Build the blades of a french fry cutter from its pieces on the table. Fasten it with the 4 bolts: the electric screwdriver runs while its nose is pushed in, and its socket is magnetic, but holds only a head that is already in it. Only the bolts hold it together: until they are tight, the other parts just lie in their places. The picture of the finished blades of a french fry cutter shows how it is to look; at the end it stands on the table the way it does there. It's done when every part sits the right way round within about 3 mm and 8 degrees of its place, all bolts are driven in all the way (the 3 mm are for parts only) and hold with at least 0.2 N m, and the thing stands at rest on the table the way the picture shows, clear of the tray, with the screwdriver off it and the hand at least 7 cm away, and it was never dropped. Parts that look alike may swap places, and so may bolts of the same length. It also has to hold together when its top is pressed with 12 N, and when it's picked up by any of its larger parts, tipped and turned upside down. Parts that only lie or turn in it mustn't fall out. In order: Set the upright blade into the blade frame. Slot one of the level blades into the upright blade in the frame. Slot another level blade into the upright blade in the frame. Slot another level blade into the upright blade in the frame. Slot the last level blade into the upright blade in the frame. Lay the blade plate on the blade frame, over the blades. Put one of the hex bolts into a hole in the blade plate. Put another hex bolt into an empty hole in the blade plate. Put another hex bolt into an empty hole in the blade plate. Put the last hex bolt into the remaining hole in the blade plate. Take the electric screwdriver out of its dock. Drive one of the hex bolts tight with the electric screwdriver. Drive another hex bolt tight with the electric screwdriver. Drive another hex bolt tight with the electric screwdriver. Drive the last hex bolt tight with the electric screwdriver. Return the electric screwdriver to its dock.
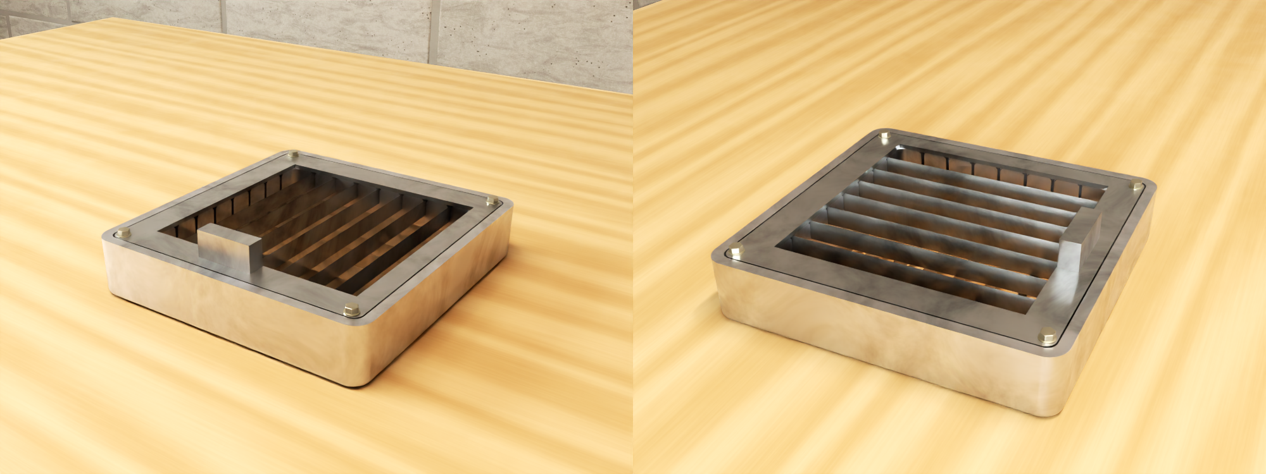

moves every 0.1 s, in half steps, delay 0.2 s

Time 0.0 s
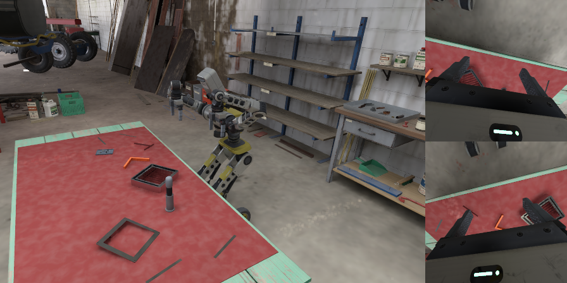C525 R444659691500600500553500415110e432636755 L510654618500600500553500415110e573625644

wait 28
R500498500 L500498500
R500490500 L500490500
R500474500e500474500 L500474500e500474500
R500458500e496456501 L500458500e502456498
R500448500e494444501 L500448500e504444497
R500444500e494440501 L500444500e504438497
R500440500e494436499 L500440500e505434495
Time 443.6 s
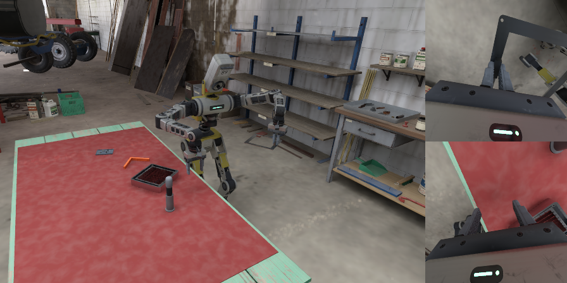C525 R482698581500600500414500448069e431644632 L606685654499600500414499551012e614625726

hold
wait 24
B493500500
B480500500
B469500500
B468500500
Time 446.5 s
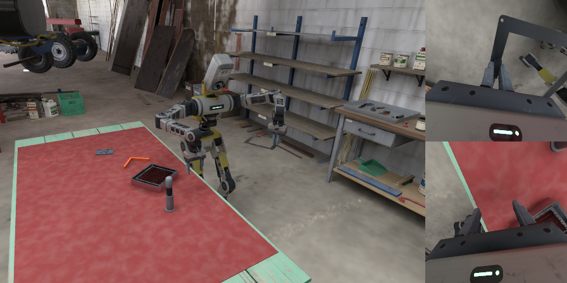C525 R481698582500600501414500448069e431644633 L605686655499600500414499551012e614625726

B479500500
R500502498 B494500498
R495504497 L499502492 B503500493
R486502499500502500500 L492500487502502502500 B506500487
R472500505500506500500 L483496483500506502500 B506500479
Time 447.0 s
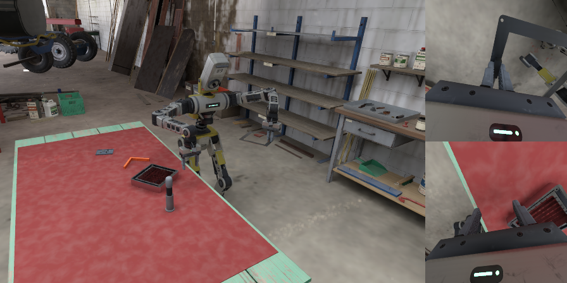C525 R474698592500600500414500449069e424644644 L599685664499600500414499551012e607625737

R467498506500506500500 L480496479500506502500 B507500472
R464500504500506500500 L478498478500506502500 B509500465
R467500506500506500500 L478498480500506500500 B511499459
R467500508500506500500 L478498482500506500500 B513499452
R467500510500506500500 L476496482502506502500 B514499446
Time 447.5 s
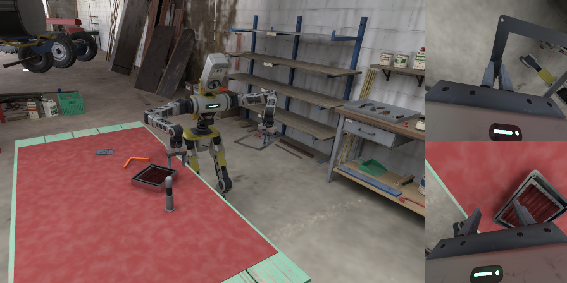C525 R453698593500600500407500462069e412644649 L586685645499600500423499564012e604626719

R472500511502506500500 L477496484502506502500 B515499441
R474500511502506500500 L479498487500506502500 B516499437
R476500513500504500500 L482498489 B518499432
R480500512500504500500 L482498491500504500500 B519499428
R482500511500504500500 L481498493500504500500 B520499424
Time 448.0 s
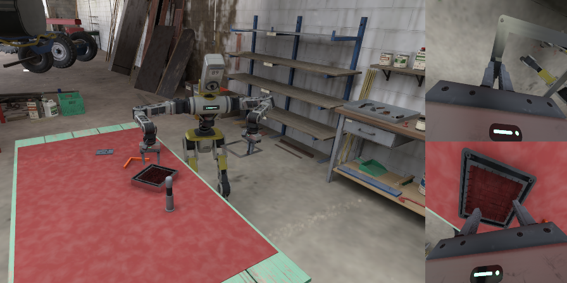C525 R414698601500600500401500489069e390645666 L558685616499600500443499582012e592626684

R484500513500504500500 L483498497 B521499422
R486500513 L487496498502502502500 B521498420
R491500508500502500500 L489496498502504502500 B521498418
R491500508500502500500 L490498500 B522498417
R495500507 L494498501 B522499416
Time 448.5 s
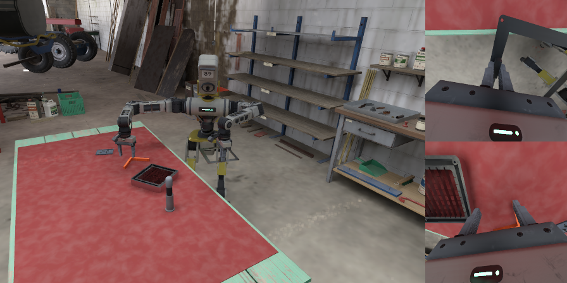C525 R374698624500600500402500521069e371645693 L515685592499600501473499596012e569627647

R499500504 L496498501 B522499417
B521498418
R502500498 L502496502 B521498420
R501500494 L504496501 B521498422
R503500491 L510498498 B520499424
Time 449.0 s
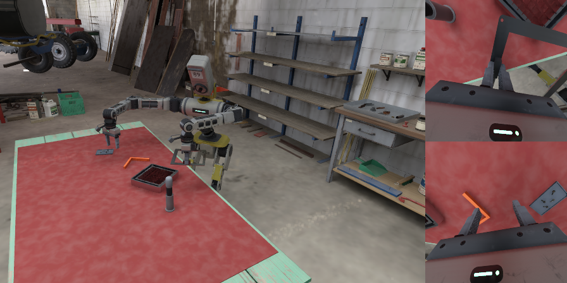C525 R344698657500600500414500551069e363645724 L466685582499600501505499600012e534627617

R504500489500498500500 L512498498502498500500 B519499428
R504500487500496500500 L514496498 B518499432
R505498483500496500500 L515496495502496500500 B517499437
R504500479500496500500 L515498495502496500500 B515499441
R502500477500496500500 L519498492500496500500 B514499447
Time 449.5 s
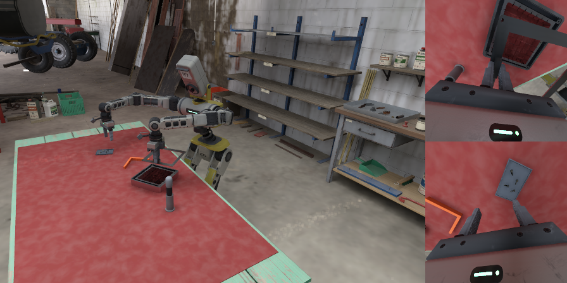C525 R328698688500600500430500572069e364645749 L427685584499600501531499595012e501627599

R502500477500496500500 L521496490500496500500 B512500452
R501498473500496500500 L520496488502494500500 B511500459
R503498469500494500500 L524498487502494500500 B509500465
R500500467500494500500 L524498487502494500500 B507499472
R500500467500494500500 L524498486502494498500 B506500479
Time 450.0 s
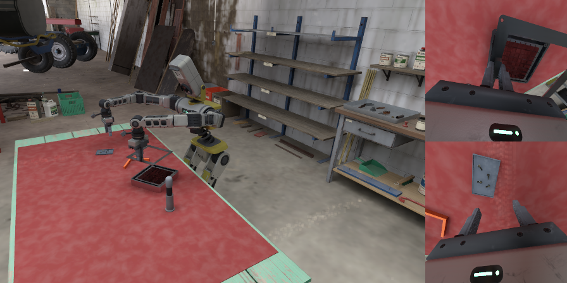C525 R322698706500600500441500581069e367645762 L405685589499600501544499590012e478626591

R500500467500494500500 L525496483502494498500 B504500486
R499500464500494500500 L527498481502494500500
R500500465500494502500 L527498483502494500500
R501498471500494502500 L522496488502494500500
R501500482 L513498494
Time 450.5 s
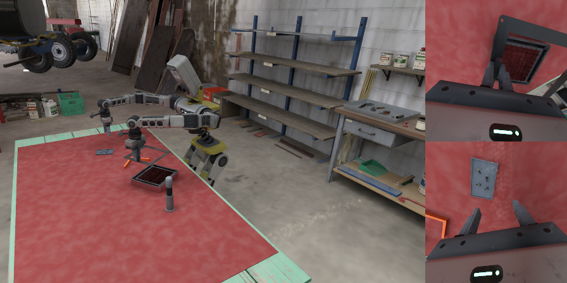C525 R320698705501600500441501581069e367645761 L403685588500600501544499590012e475626587

R501500492 L506498499
hold
R500500500
L500496500
hold
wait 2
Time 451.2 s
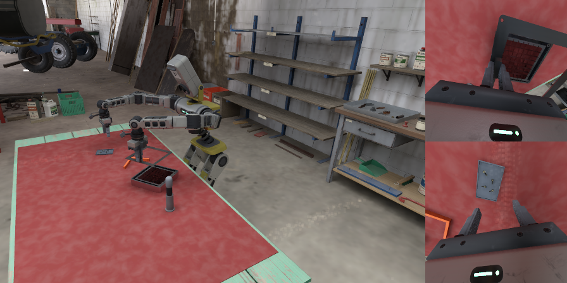C525 R320698701500600500440500580069e366645757 L406685586500600501542499591012e478626585

L500498500
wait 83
L504502501
L511514502
L517530503502498498500
L525544504
L529546503504498497500
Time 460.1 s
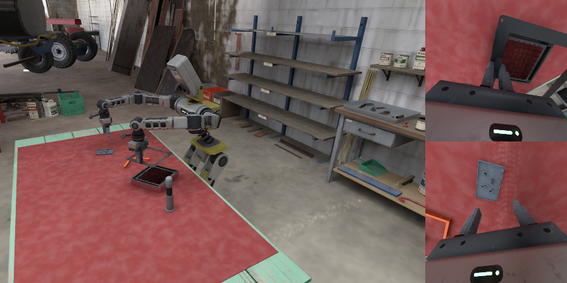C525 R320698701500600500440500580069e366645757 L407688586499600501542499591012e479627585

L525538504
L515522503
L507508503
hold
hold
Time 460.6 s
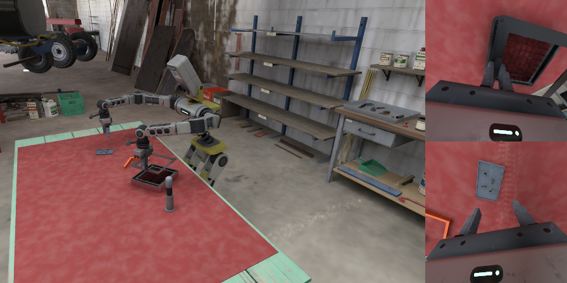C525 R320698701500600500440500580069e366645757 L413698587501600502540498591012e483631582

hold
L500498500
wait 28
L500508502
L500524502504500499500
L500542500506500501500
L502556500507500503500
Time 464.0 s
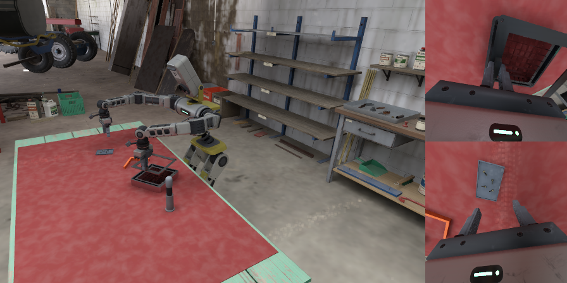C525 R320698701500600500440500580069e366645757 L412699587500600502540498591012e483632582

L502554500507500503500
L502542500
L500526500
L500518500502500500500
L500512500
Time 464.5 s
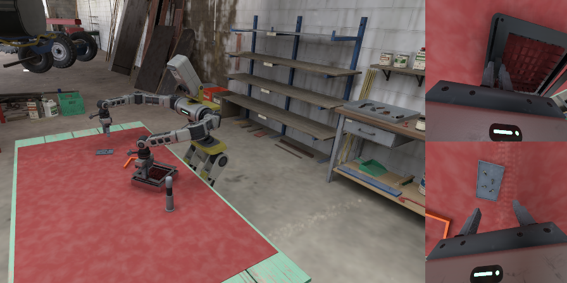C525 R320698701500600500440500580069e366645757 L413713587499600506540495591012e483638581

L500508500
L500506502
L500504502
L502502502
L504498499
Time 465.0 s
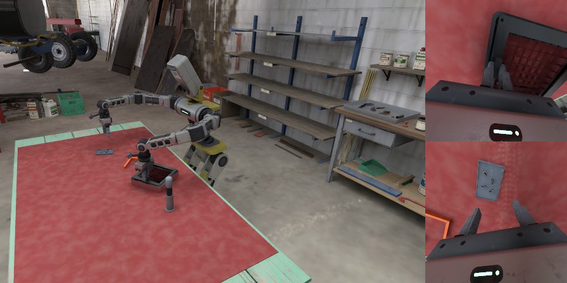C525 R320698701500600500440500580069e366645757 L413716587498600506540495591012e483640581

L506498499
L506498497
L504498499502500498500
L502500500501500496500
L502502500499500494500
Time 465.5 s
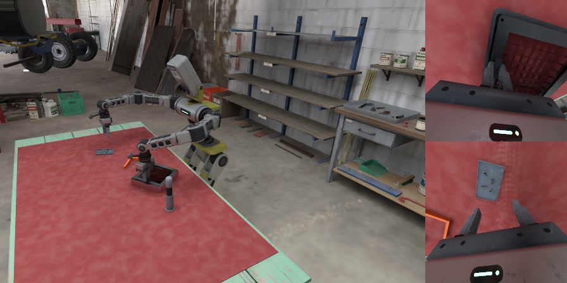C525 R320698701500600500440500580069e366645757 L413716586498600506540495591012e483641581

L502502500499500494500
L500500498
L497498496
L497498494
L497498496500500500500
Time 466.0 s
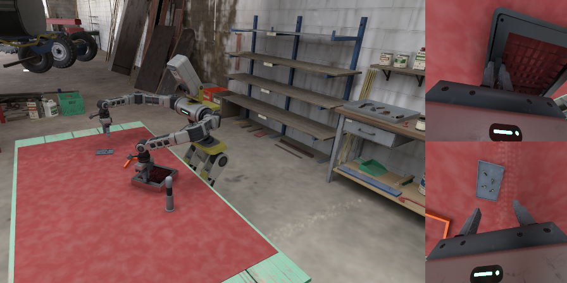C525 R320698701500600500440500580069e366645757 L413717586502600505540495592012e481641581

L498498498498500500500
L498498498496500501500e496490503
L498498498496500501500
L498500498496500501500
L498502500496500503500
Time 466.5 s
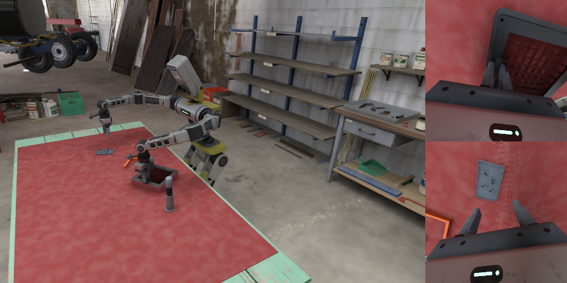C525 R320698701500600500440500580069e366645757 L413717585501600502540498592012e481640582

L500502502496500501500
hold
L498502502498500500500
hold
hold
hold
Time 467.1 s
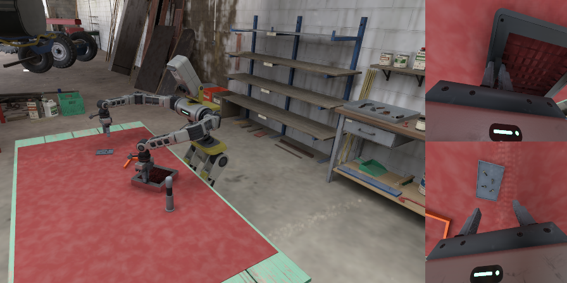C525 R320698701500600500440500580069e366645757 L413717586500600500540500592012e481639582

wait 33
L498504502498500502515
L498504502498500502514
hold
hold
hold
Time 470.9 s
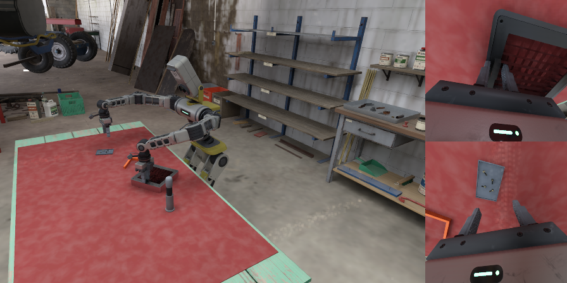C525 R320698701500600500440500580069e366645757 L413718586499600499540501592026e481639582

hold
L502494498
L502480500
L500460500
L500446500
L500444500
L502454500
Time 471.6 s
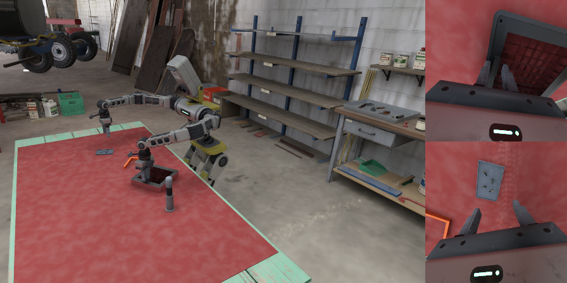C525 R320698701500600500440500580069e366645757 L413713586499600499540501592026e482637582

L502470500
L500486498
hold
hold
hold
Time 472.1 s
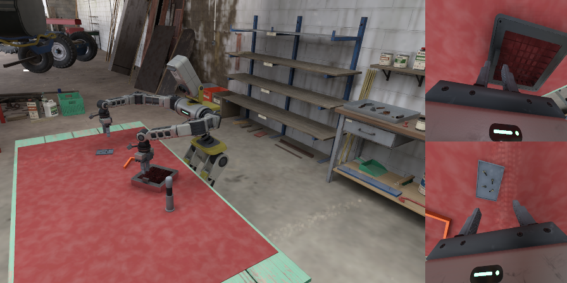C525 R320698701500600500440500580069e366645757 L413703586499600499540501592026e484633582

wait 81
R500500500500500500460
R498506498500502500460 L504492497500498498500
R495516495500506500460 L507480493500492500500
R490530492500512500489 L512460486500484500500
R484542489500518500500 L518442476500478500500
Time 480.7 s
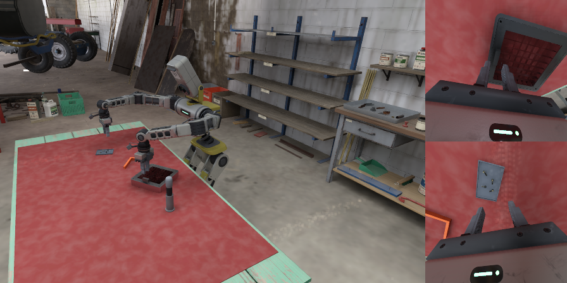C525 R320698701500600500440500580036e365646757 L413702585500600499540501592026e484633582

R479554484500522500500 L523432471500472500500
R476564480500526500500 L526428467502468500500e529466501
R476564480500526500500 L533430457502464500500
R479556484500524500500 L541436448500462500500
R483544487500518500500 L550452440500462500500
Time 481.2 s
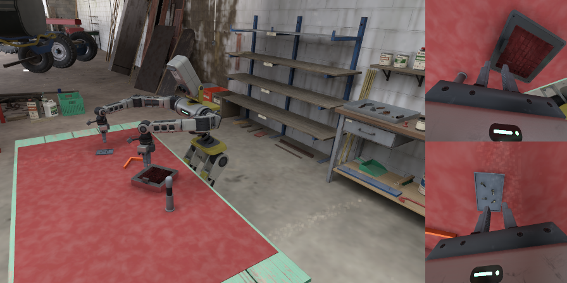C525 R315711698500600500455500589025e364650750 L418687579499600499518501598026e491627581

R488530490500512502500 L555468435500464500540
R493516495500506502500 L557486433502466498540
R498506498 L559494432502466498527
L561498430500466500500
L562500428500466500500
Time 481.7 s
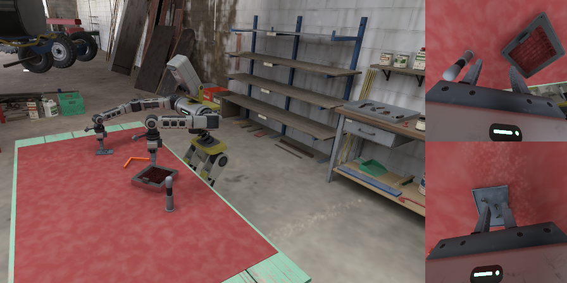C525 R311721694500600500469500595025e364655742 L432675563500600500483500599066e502624581

L561500430500468498500
L556498437500470498500e520500500
L544496449500476500500
L530496464498484500500
L517500481
